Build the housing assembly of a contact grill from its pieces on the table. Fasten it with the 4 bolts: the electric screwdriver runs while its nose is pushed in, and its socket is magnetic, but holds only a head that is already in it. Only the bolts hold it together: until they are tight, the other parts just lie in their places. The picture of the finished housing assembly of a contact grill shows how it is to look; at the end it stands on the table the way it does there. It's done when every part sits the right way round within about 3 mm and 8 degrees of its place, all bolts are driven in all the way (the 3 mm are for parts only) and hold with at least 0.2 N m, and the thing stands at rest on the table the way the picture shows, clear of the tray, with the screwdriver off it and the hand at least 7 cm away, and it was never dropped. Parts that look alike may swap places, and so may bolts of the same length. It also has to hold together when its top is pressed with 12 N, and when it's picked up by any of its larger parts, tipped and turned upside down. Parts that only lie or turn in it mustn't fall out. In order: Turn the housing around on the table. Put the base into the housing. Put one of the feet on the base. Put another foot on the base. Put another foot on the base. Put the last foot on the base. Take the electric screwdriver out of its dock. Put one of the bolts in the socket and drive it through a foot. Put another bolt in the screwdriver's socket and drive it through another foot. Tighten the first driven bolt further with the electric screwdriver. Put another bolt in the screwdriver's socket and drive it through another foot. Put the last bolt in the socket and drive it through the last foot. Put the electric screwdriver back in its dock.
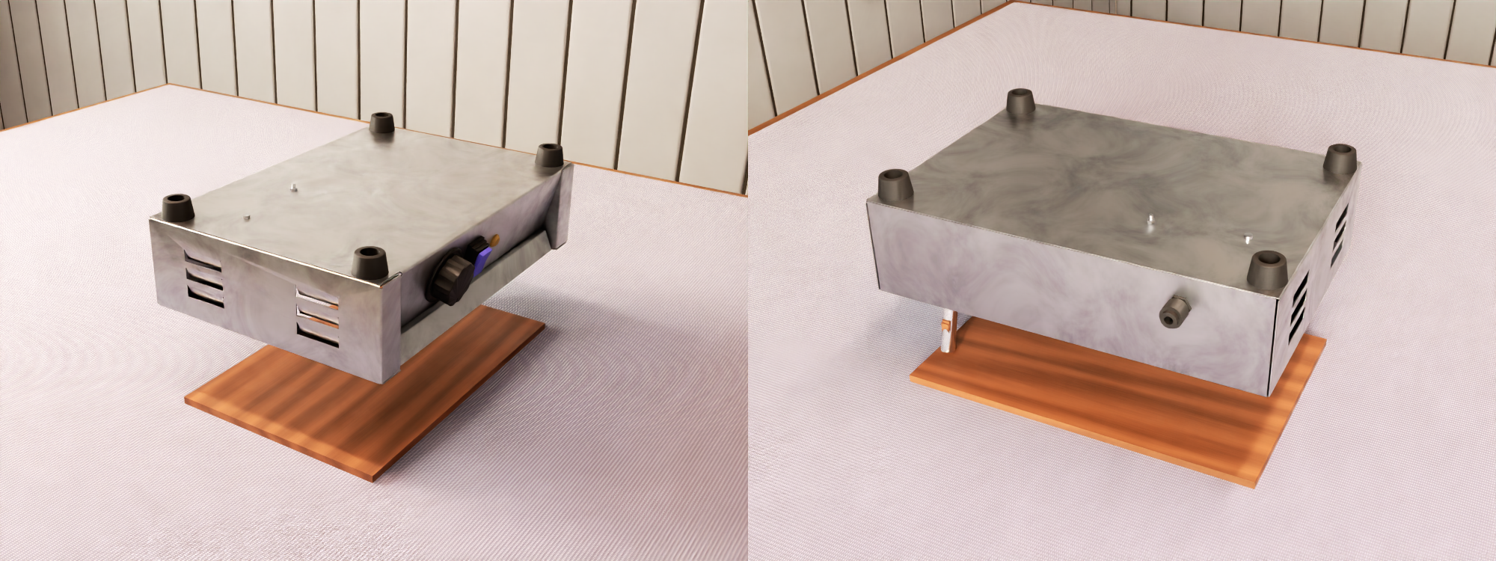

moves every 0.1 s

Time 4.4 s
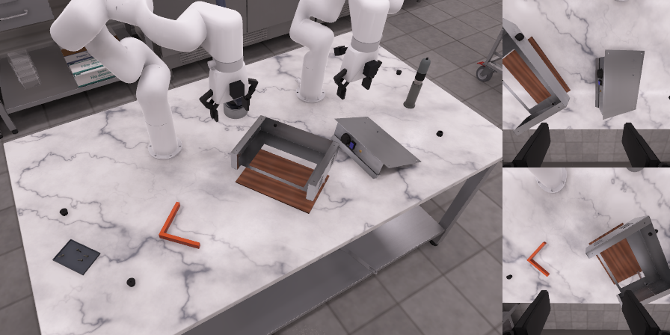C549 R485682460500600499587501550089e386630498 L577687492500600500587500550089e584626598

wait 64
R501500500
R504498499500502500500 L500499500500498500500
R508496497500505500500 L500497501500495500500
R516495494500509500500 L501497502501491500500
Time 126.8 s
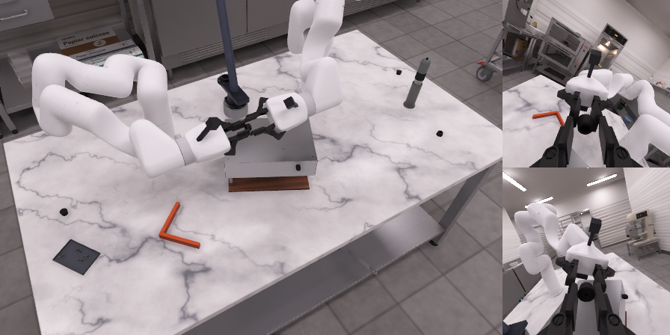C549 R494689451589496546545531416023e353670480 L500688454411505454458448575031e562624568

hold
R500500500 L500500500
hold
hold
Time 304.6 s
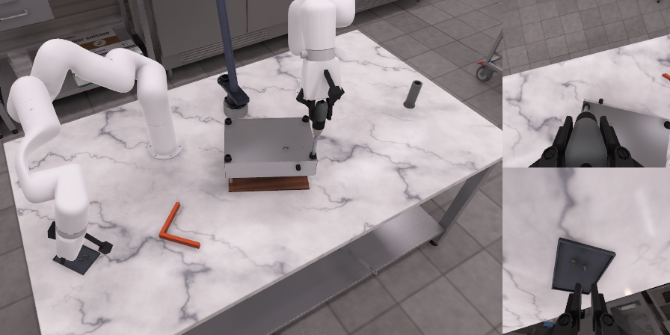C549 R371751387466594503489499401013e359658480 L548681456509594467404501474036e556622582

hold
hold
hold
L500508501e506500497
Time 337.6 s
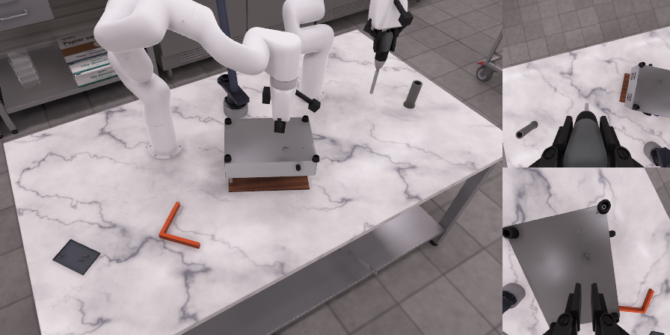C549 R521701467500600499484499401013e417624487 L598659508509595469403500474036e550631621

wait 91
R502500499
R506501498
R512503495
R518504491
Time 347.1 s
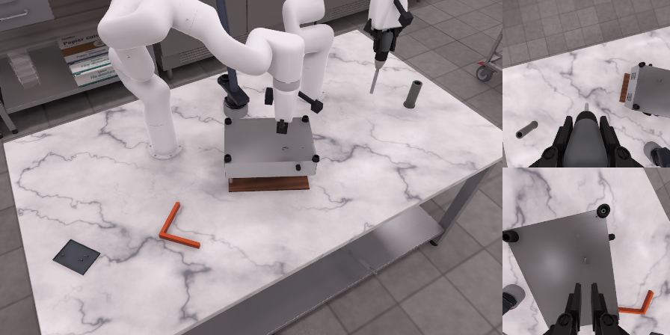C549 R524702466499600499484499401013e421623490 L598659508509595469403500474036e550631621

R521503489
R520502490
R519502491500500499529
R518502491e532508528
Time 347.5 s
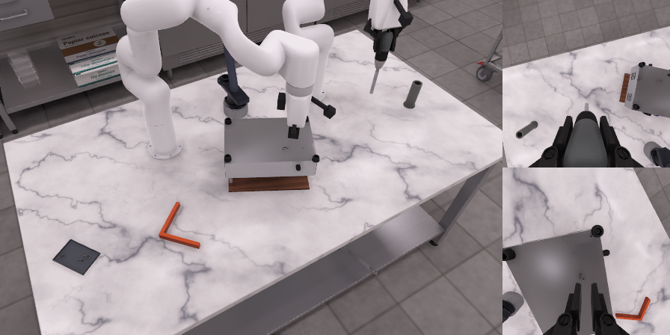C549 R532703462499600499484499401013e435624504 L598659508509595469403500474036e550631621

R521504490
R528506488
R529510484
R525512487
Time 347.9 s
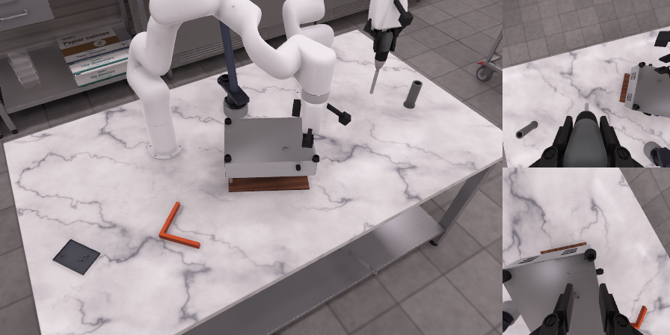C549 R543705457499600499484499401040e453631512 L598659508509595469404500474036e550631621

R518510489
R512506493
R506504496
R502501498
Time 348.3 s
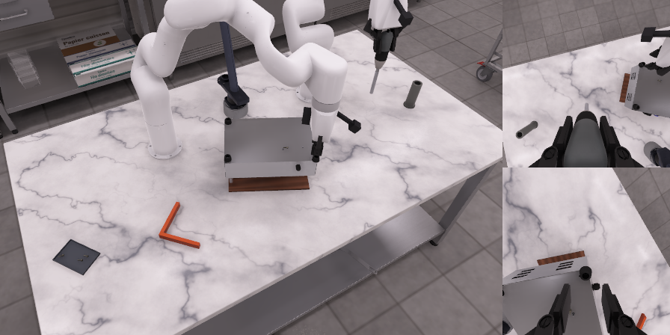C549 R549709454499600500484499401042e460635512 L598659508509595469403500474036e550631621

hold
hold
hold
hold
hold
R500500500
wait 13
R500501500
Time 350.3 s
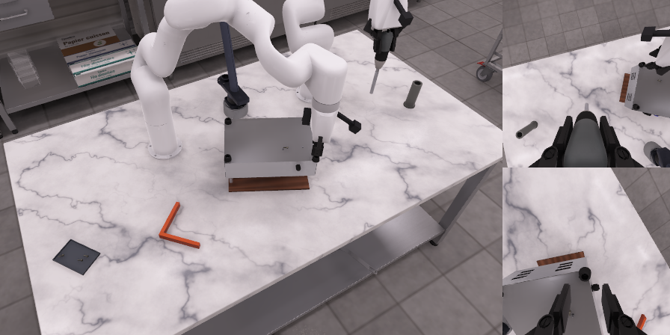C549 R549709454500600499484499401042e460635512 L598659508509595469403500474036e550631621

R501503501
R501507501
R501513502
R500517501
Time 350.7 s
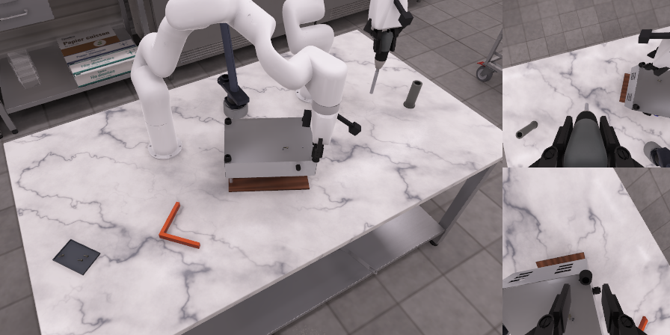C549 R549712454500600500484499401042e461635512 L598659508509595469403500474036e550631621

R500518501
R500515499e505504504
R501511499
R501506502
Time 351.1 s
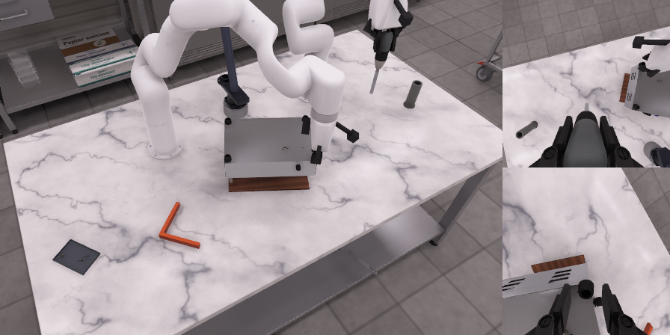C549 R549718454499600500484500401042e463637513 L598659508509595469403500474036e550631621

hold
R499501500
hold
R500500499500500500460
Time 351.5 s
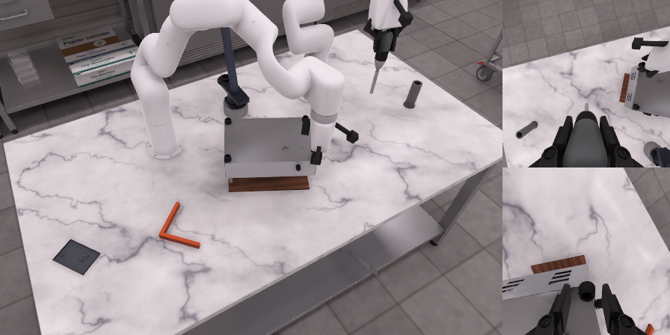C549 R549719454500600500484499401042e462637513 L598659508509595469403500474036e550631621

R501499499500500500460
R500500500500500500460
R500500501500500500462
hold
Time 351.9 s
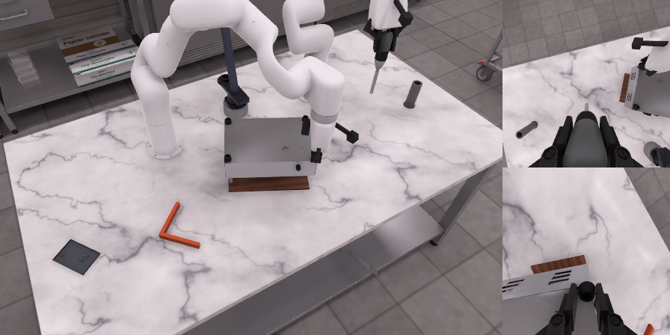C549 R549719454500600500484500401022e463637513 L598659508509595469403500474036e550631621

hold
hold
hold
hold
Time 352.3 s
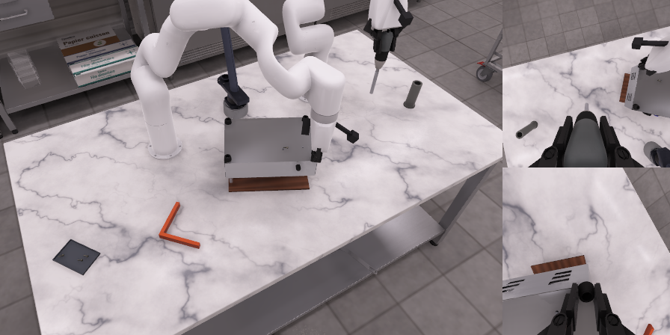C549 R549719454500600500484499401021e463637513 L598659508509595469403500474036e550631621

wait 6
R500499500
R500496501
R499492502
R497489504
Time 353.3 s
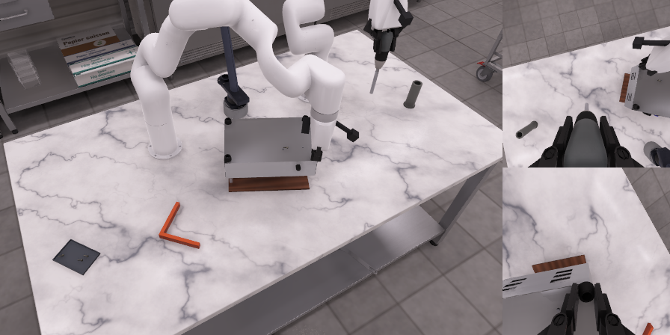C549 R549717455500600499484499401021e462636513 L598659508509595469403500474036e550631621

R495489506
R495492507
R497496505
hold
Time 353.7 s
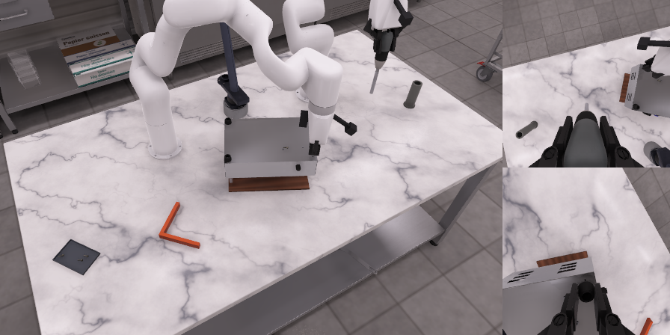C549 R547714457500600499484499401021e458634514 L598659508509595469403500474036e550631621

hold
R500499500
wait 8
R500501500
R500503500
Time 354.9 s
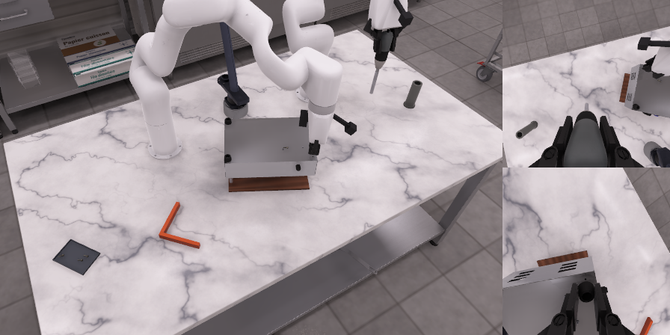C549 R547714457500600499484499401021e458634513 L598659508509595469403500474036e550631621

R500505500
R500506501
R501506501
R501506501
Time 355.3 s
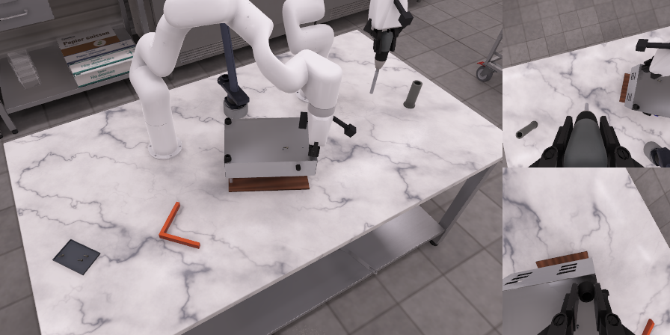C549 R548716457500600500484500401021e459634514 L598659508509595469403500474036e550631621

R501505501
R500505500
R500504500
R499503500
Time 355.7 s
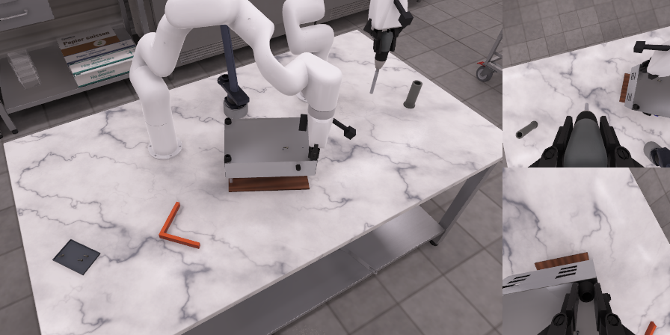C549 R548718457500600500484499401021e459635514 L598659508509595469403500474036e550631621

R500502500
hold
R500501499
R500501499
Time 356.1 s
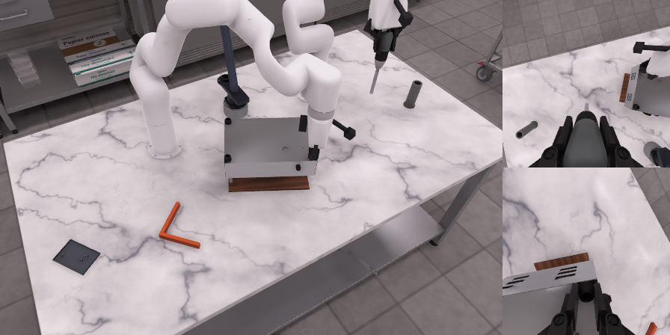C549 R548719457500600500484499401021e460635514 L598659508509595469403500474036e550631621

R499502499
R499502500
R500500500
hold
R500500500
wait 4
R500500500500500500515
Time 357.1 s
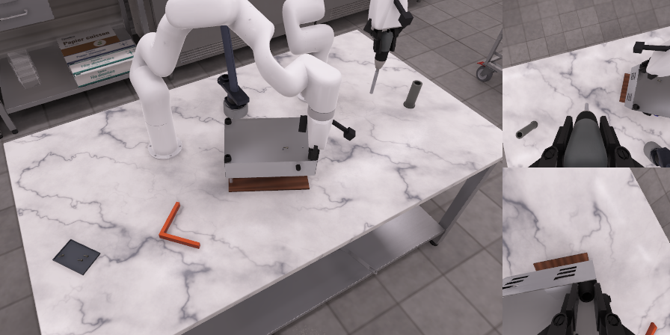C549 R548719457500600500484499401021e460635514 L598659508509595469403500474036e550631621

R499500500
hold
hold
hold
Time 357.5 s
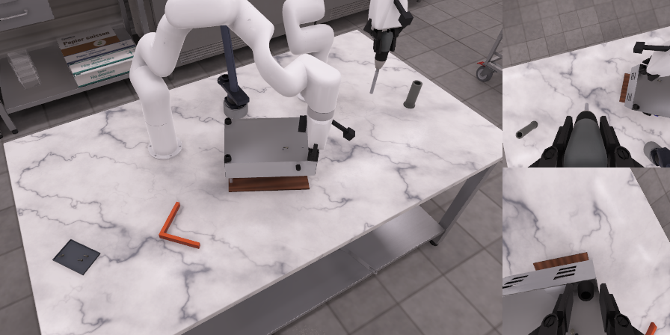C549 R547719457500600500484499401036e459635514 L598659508509595469403500474036e550631621

hold
hold
R500498501
R500495501
R501489500
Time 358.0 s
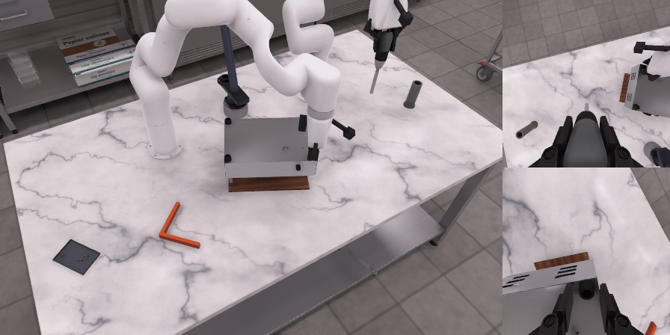C549 R547718457500600499484499401036e459635514 L598659508509595469403500474036e550631621

R502484499
R502480500
R501481500
R501485500
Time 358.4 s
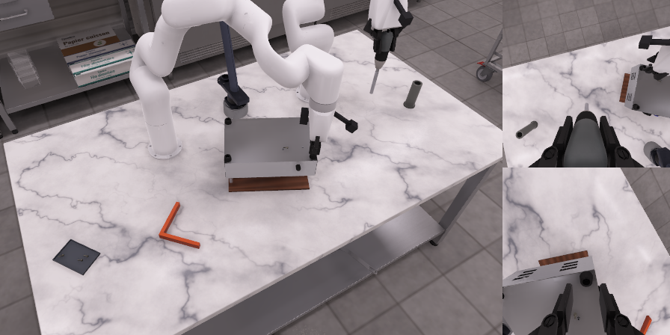C549 R548711457500600499484499401036e457633513 L598659508509595469403500474036e550631621

R500490500
hold
R500498500
hold
hold
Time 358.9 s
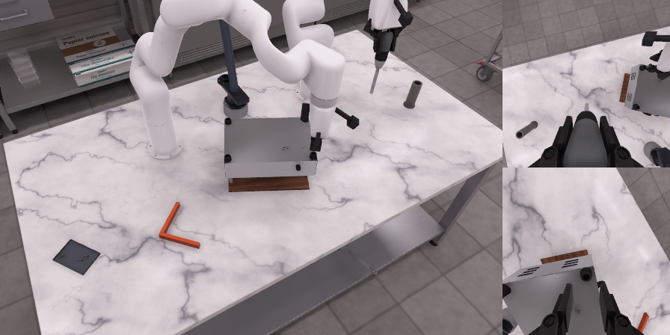C549 R548708457500600499484499401036e457633512 L598659508509595469403500474036e550631621

R500500500
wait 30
R498499501500501501500
R495498502501501503500
R491499504501500506500
